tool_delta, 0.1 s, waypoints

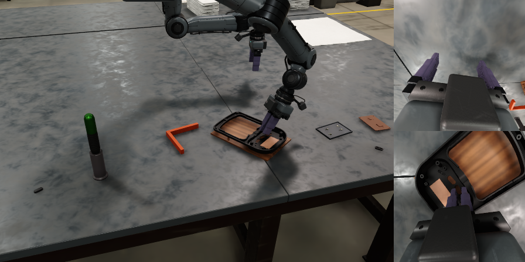R 254 719 1072, -41 89 -18, -40 0 92, 12. L 271 665 1550, -1 100 0, 2 0 -100, 94. Base. Camera 758, 0 56 83, 100 0 0

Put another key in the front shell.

R499500504500500500497 L500500501 B500500500
